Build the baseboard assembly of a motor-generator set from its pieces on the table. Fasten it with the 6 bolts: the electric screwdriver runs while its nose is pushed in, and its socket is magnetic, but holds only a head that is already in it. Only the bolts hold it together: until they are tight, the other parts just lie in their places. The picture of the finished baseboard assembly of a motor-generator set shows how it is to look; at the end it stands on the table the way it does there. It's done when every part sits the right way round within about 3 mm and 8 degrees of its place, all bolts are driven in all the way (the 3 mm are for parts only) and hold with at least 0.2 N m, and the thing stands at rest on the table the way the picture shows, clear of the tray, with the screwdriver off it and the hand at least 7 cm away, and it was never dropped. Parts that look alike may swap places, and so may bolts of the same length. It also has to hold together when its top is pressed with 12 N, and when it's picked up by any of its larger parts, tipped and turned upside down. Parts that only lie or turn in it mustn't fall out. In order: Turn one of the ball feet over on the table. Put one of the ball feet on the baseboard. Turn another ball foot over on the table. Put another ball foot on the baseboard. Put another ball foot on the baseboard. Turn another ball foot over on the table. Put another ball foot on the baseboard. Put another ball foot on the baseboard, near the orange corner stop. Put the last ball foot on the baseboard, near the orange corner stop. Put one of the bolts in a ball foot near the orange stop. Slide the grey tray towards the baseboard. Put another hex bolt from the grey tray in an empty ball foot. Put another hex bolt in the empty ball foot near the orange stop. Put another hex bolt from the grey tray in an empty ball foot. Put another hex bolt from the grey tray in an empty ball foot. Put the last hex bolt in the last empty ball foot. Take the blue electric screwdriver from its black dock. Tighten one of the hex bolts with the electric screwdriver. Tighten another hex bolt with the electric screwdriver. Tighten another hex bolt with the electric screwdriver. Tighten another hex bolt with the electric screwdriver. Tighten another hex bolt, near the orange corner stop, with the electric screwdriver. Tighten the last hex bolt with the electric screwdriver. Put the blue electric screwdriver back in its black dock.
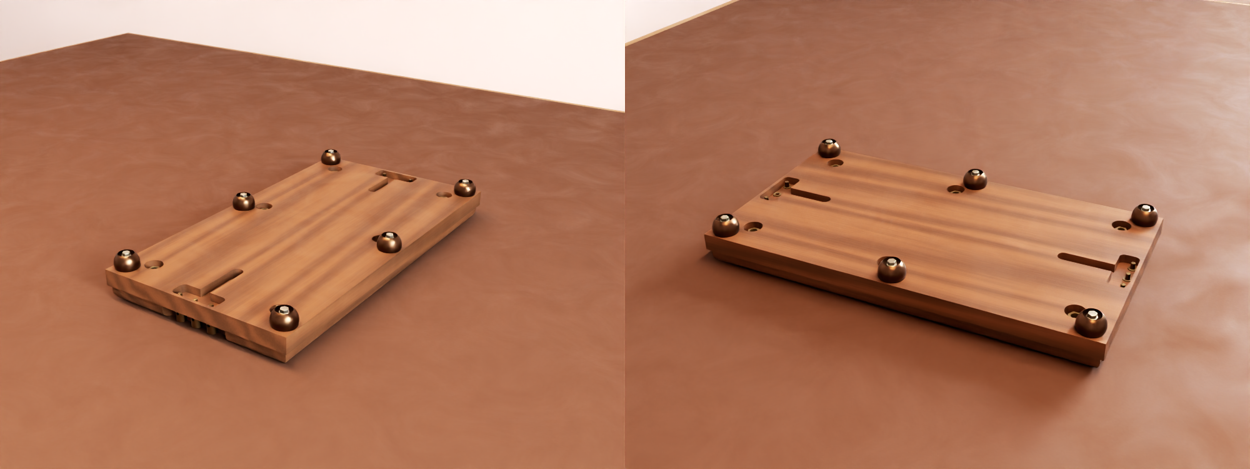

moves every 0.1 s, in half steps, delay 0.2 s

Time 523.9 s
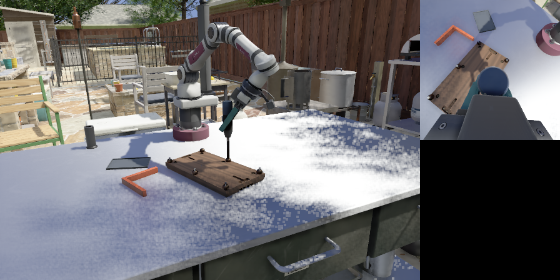C518 R509576507445581519533500594034

hold
hold
hold
hold
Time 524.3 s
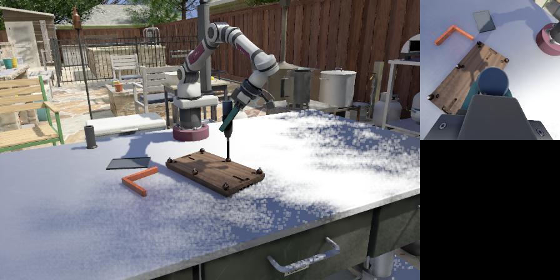C518 R509576507445581519533500594034

hold
hold
hold
hold
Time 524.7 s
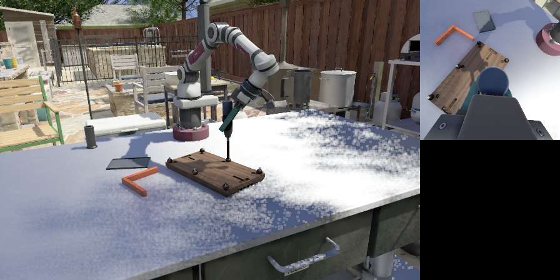C518 R509576507445581519533500594034

hold
hold
hold
hold
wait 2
